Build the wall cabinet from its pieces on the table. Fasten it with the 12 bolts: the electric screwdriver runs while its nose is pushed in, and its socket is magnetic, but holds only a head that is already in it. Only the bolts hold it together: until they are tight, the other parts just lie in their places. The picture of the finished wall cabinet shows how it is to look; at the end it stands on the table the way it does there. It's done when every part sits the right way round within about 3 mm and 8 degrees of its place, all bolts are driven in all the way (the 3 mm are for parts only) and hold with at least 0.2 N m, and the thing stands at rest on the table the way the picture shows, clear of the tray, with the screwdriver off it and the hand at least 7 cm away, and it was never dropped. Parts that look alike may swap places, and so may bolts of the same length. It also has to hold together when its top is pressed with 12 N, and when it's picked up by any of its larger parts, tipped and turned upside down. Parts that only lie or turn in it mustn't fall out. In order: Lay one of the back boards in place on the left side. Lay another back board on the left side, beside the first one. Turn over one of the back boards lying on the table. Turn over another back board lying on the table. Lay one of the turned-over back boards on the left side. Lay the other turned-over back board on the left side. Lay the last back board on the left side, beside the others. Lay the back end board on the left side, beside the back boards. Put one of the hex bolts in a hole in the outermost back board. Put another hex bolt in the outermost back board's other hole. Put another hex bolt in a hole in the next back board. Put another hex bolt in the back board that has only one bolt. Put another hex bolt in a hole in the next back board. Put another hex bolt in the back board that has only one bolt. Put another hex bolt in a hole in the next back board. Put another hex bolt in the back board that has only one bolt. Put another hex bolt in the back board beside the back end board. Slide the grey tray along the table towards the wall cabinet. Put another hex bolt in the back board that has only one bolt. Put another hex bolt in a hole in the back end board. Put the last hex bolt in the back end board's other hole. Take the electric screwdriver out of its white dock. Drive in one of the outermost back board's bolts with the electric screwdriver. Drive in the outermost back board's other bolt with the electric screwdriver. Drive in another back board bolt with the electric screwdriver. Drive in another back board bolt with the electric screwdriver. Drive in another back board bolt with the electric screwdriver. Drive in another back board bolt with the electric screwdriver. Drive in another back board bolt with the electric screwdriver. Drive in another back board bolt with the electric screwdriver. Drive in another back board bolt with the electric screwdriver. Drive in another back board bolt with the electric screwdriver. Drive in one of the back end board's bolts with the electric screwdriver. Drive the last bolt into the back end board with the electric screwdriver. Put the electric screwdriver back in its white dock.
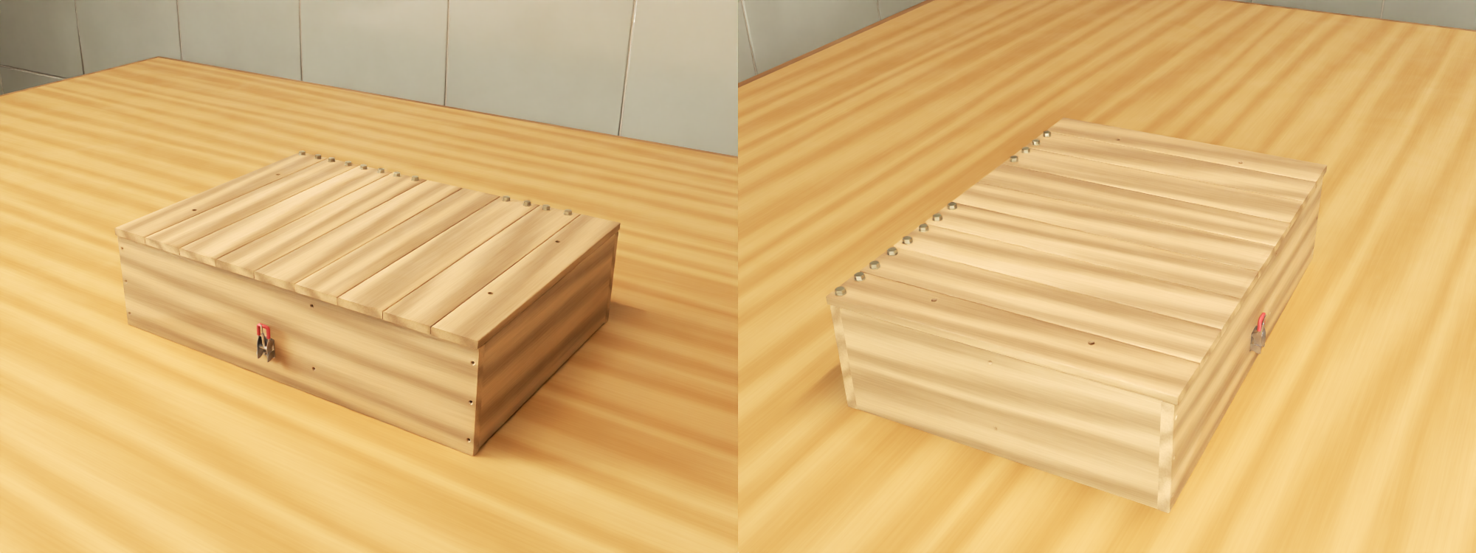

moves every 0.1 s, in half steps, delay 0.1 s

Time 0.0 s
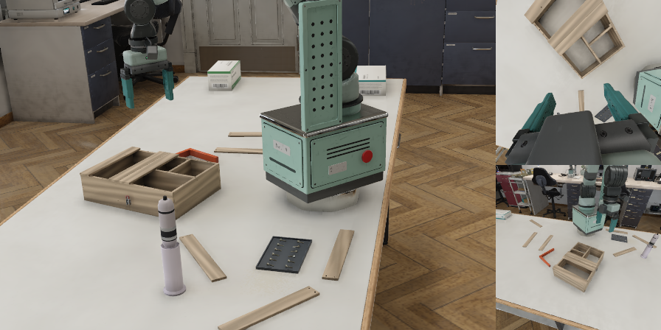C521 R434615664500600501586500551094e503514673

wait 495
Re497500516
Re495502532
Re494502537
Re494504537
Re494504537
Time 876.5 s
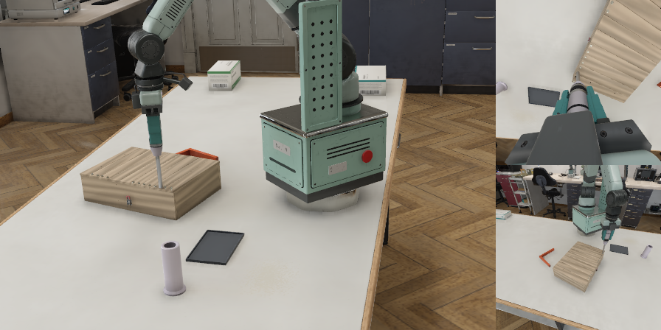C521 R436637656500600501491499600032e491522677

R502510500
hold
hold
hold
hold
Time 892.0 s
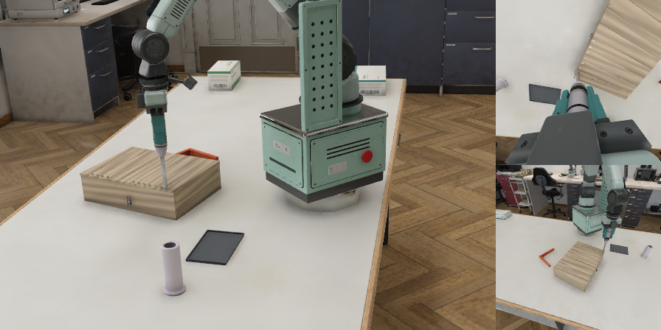C521 R439636654500600501491499600032e493520676

hold
hold
hold
hold
hold
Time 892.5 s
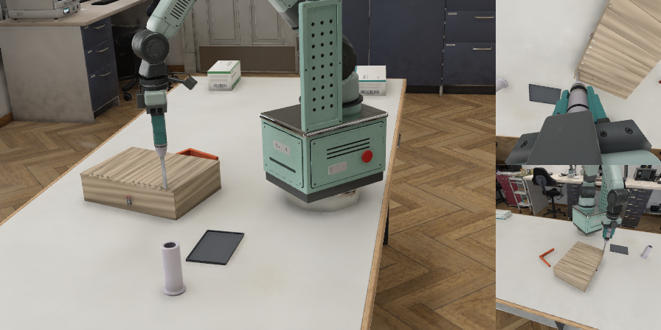C521 R439636654500600501490499600032e493520676

hold
hold
hold
R500508500
hold
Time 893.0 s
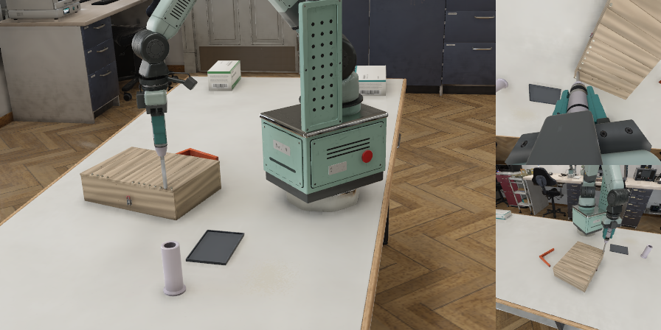C521 R439636654500600501491499600032e493520676

R500508500
hold
hold
R502508500
hold
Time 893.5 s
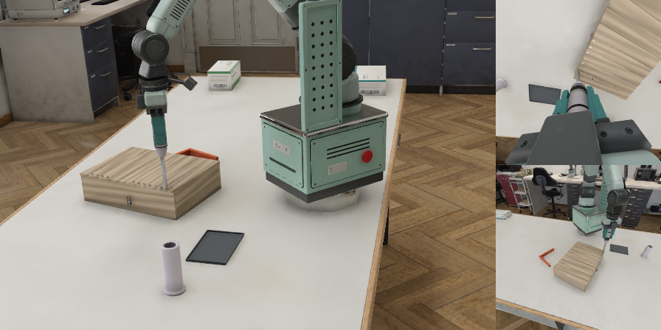C521 R439637654500600501491499600032e493521676

R500508500
R500508500
hold
hold
R500508500
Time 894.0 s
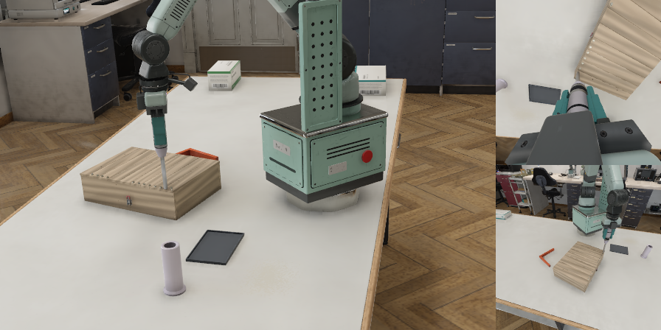C521 R439637654500600501491499600032e492521676

hold
hold
R502508500
hold
R500508500
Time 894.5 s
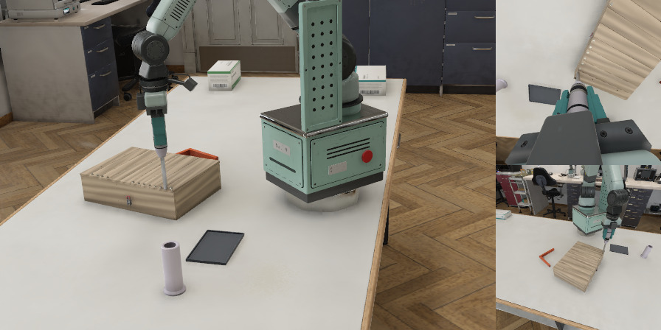C521 R439637654500600501491499600032e492521676

R500510500
hold
R502508500
hold
hold
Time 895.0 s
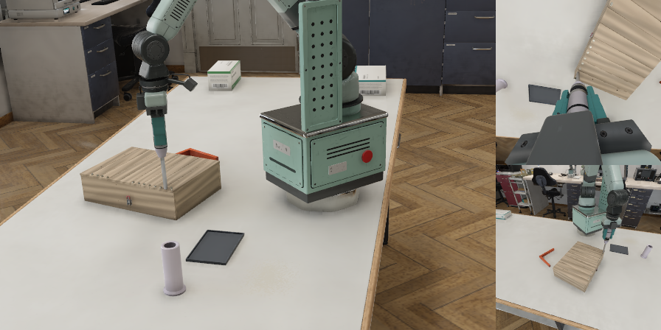C521 R439637654500600501491499600033e492521676

hold
R500510500
hold
R500508500
hold
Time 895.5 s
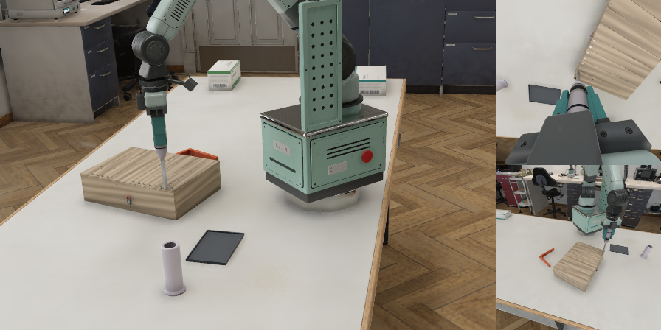C521 R439637654500600501491499600033e492521676

hold
hold
hold
hold
hold
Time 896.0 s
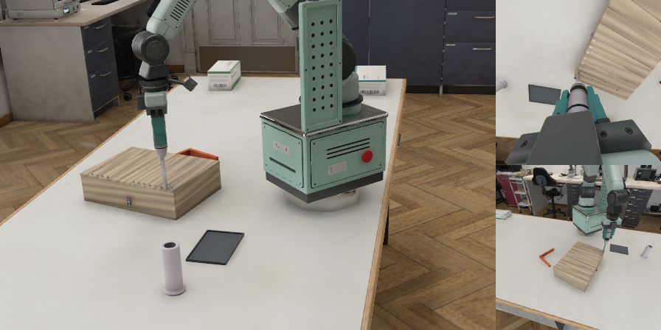C521 R439637654500600501491499600033e492521676

hold
hold
hold
hold
hold
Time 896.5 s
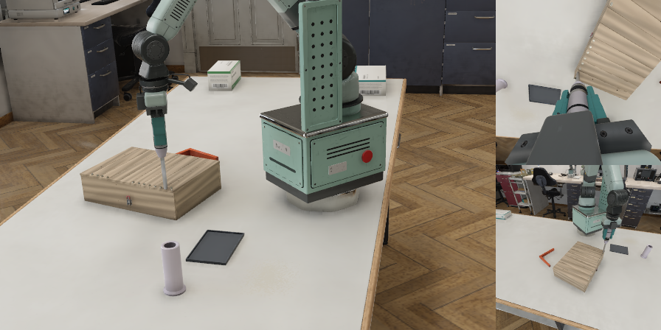C521 R439637654500600501491499600033e492521676

hold
hold
hold
hold
hold
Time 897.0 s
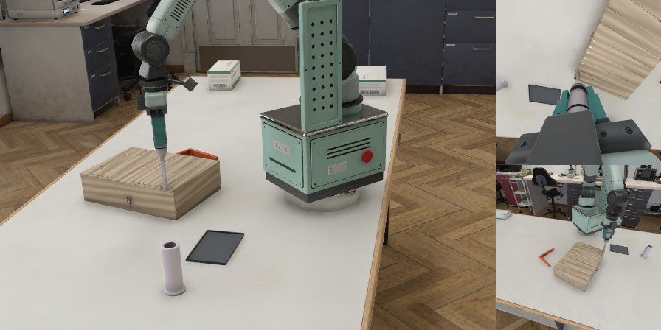C521 R439637654500600501491499600033e492521676

hold
hold
hold
hold
hold
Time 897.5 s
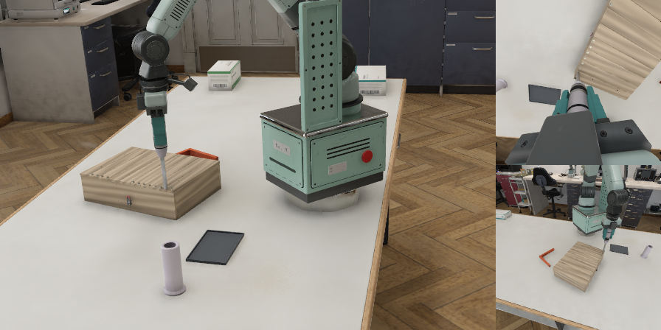C521 R439637654500600501491499600033e492521676

hold
hold
hold
hold
hold
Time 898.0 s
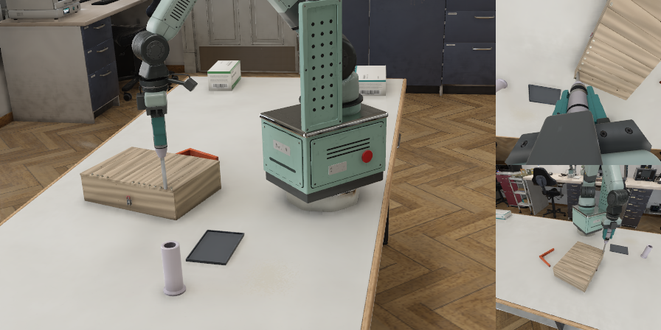C521 R439637654500600501491499600033e492521676

hold
hold
hold
hold
hold
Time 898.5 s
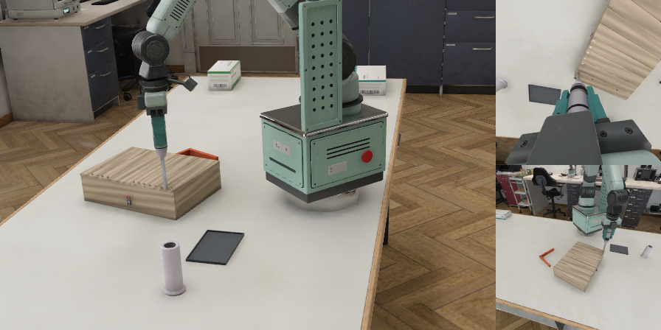C521 R439637654500600501491499600033e492521676

hold
hold
hold
hold
hold
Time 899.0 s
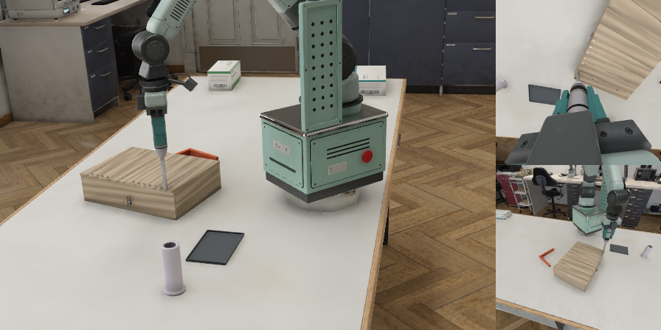C521 R439637654500600501491499600033e492521676

hold
hold
hold
hold
hold
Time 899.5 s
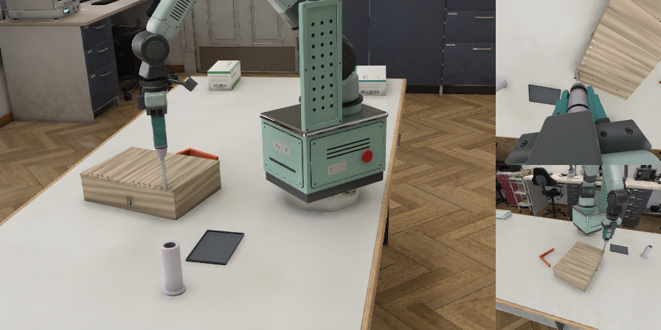C521 R439637654500600501491499600033e492521676

hold
hold
hold
hold
hold
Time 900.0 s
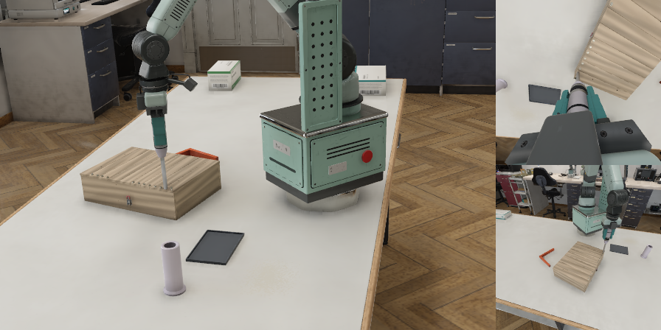C521 R439637654500600501491499600033e492521676

hold
hold
hold
hold
hold
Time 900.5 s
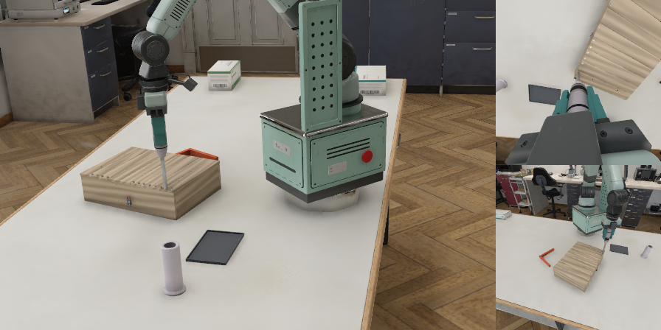C521 R439637654500600501491499600033e492521676

hold
hold
hold
hold
hold
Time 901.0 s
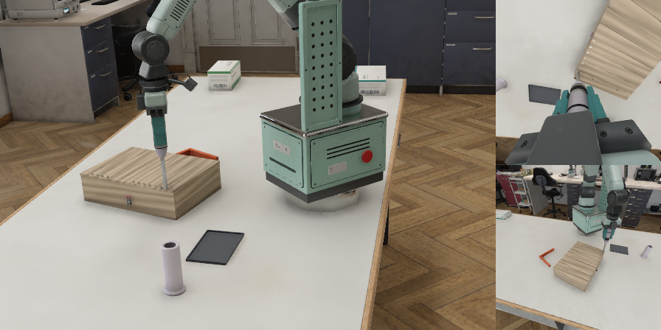C521 R439637654500600501491499600033e492521676

hold
R502508500
hold
R502494502
R501470504
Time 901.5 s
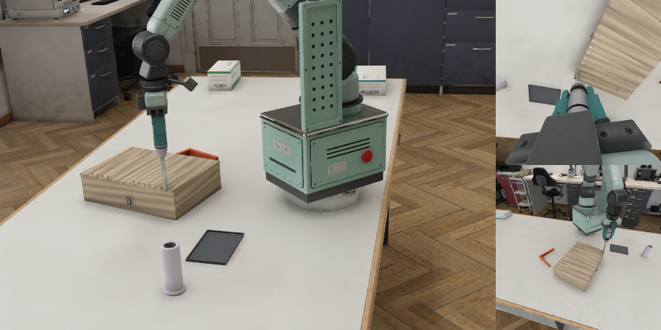C521 R439637654500600501491499600033e493521676

R508464499
R520474489
R523494485
R514506490
R505508497
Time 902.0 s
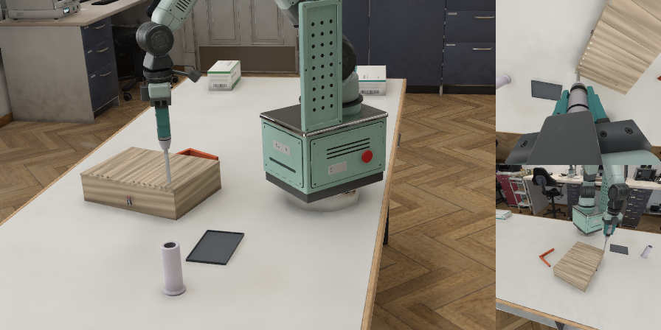C521 R442632653500600500490500600033e497517676

hold
R500500500
hold
hold
hold
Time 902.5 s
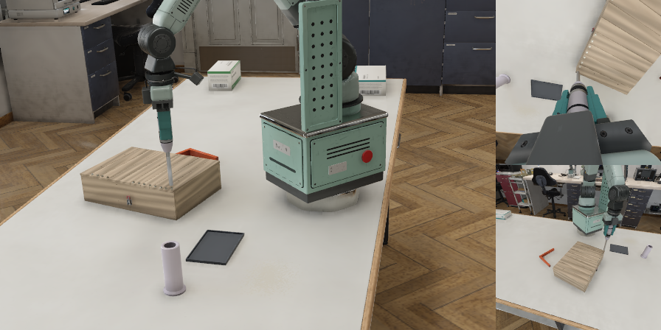C521 R443633653500600500490500600033e497518676

hold
hold
hold
hold
hold
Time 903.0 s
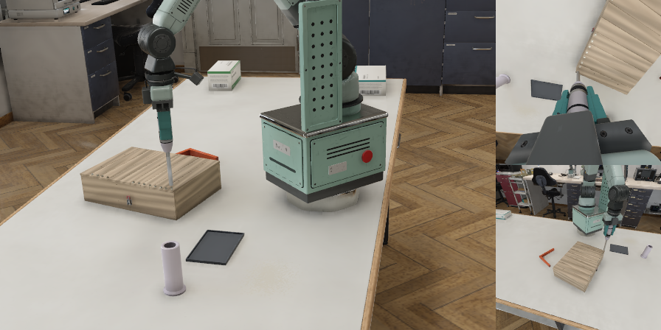C521 R443633653500600500491500600033e497518676

hold
hold
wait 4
R500502498
R502504498
R502510498
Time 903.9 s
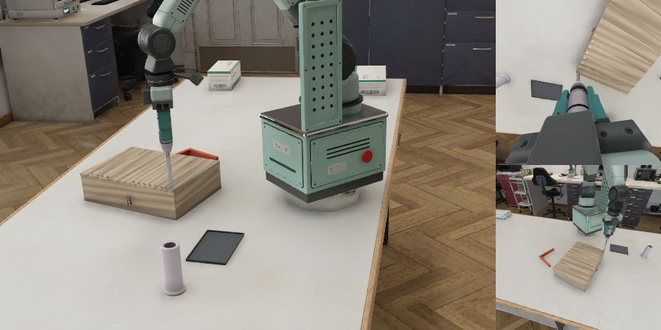C521 R443633652500600500491500600033e497518676

R500514500
R500516500
R500518500
hold
R502508500
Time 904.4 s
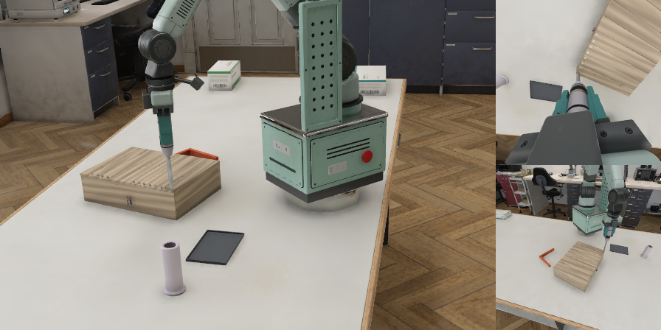C521 R443636652500600501490499600032e495519675

hold
hold
hold
hold
hold
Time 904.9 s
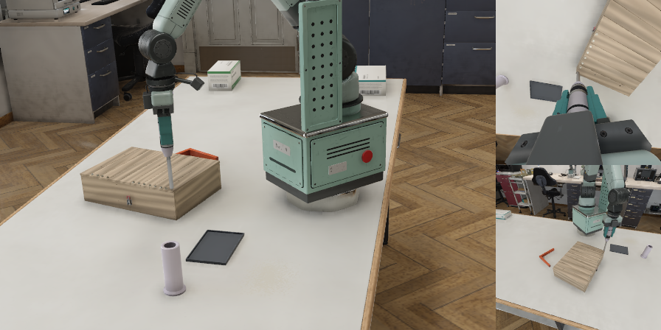C521 R443636652500600501491499600032e495519675

hold
hold
hold
hold
hold
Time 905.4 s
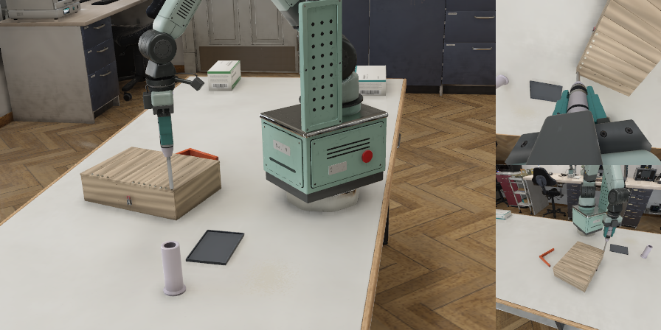C521 R443636652500600501491499600032e495519675

hold
hold
hold
R500508500
hold
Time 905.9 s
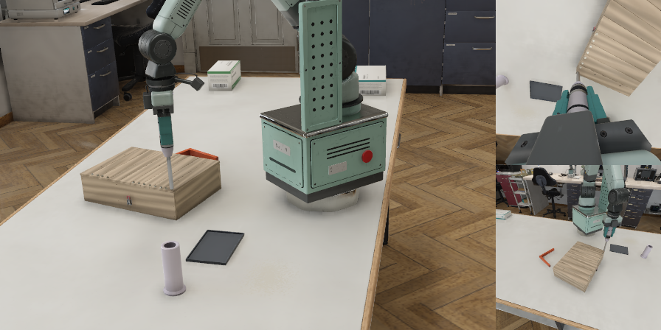C521 R443636652500600501491499600032e495519675

hold
R502508500
hold
hold
hold
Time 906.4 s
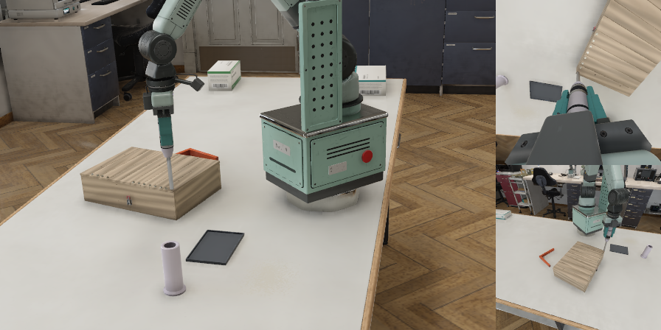C521 R443637652500600501491499600032e495519675

hold
R500508500
hold
R502508500
hold
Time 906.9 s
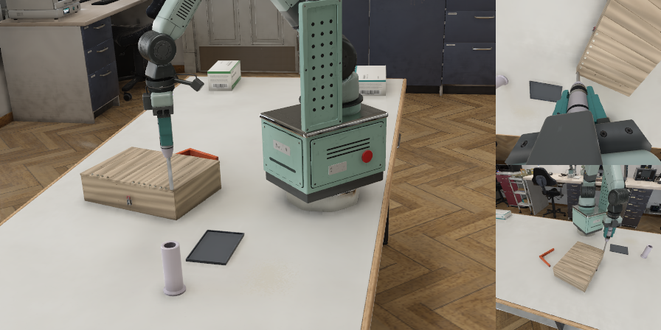C521 R443637652500600501491499600032e495519675

hold
R500508500
hold
hold
R502508500
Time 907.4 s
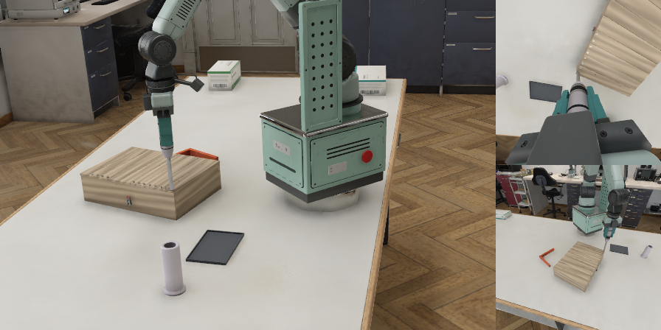C521 R443637652500600501491499600032e494519675

hold
hold
hold
hold
hold
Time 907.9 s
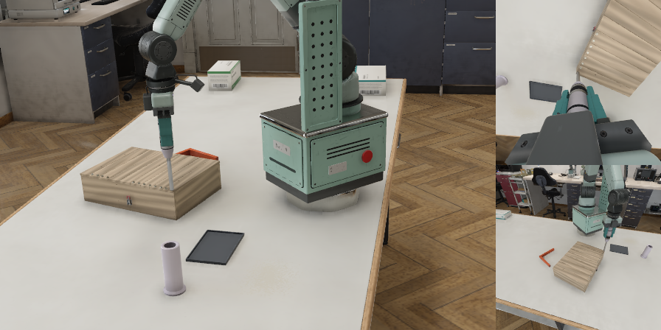C521 R443637652500600501491499600032e495519675

hold
hold
hold
R502508500
hold
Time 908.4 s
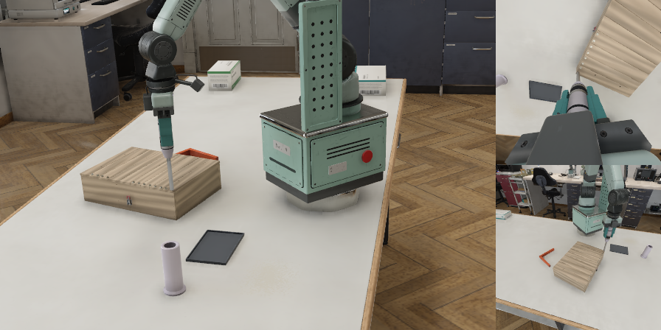C521 R443637652500600501489499599032e495519675

hold
R500508500
hold
hold
hold
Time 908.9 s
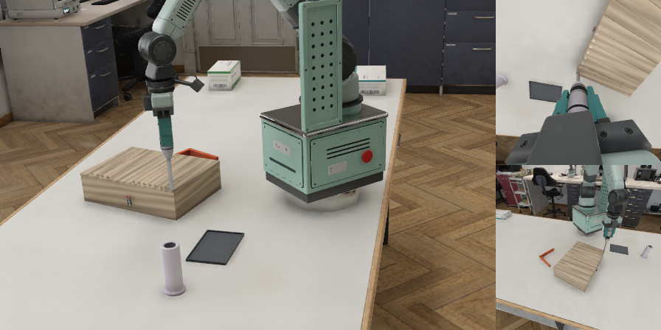C521 R443637652500600501490499600032e494519675

hold
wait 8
R502508502
R502504502
R502482502
R502460500
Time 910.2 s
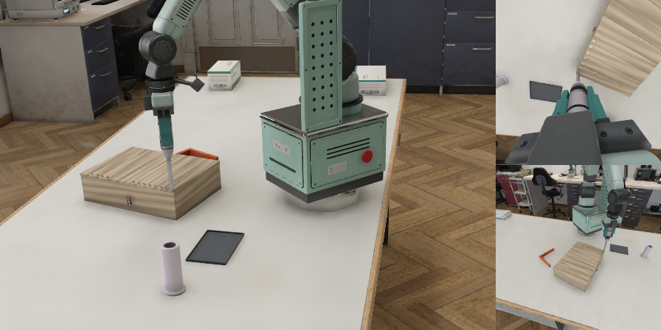C521 R443637652500600500490500600032e495519676

R500464500
hold
hold
hold
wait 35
R500492500
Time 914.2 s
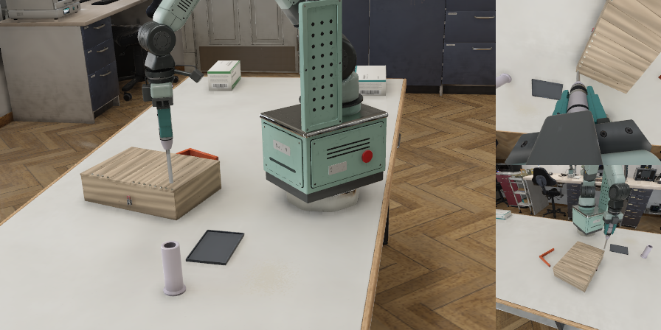C521 R443631652500600500491500600032e498517676

R502486500
R502474490
R504466476500502500500
R507468446500506500500
R509478420500508500500
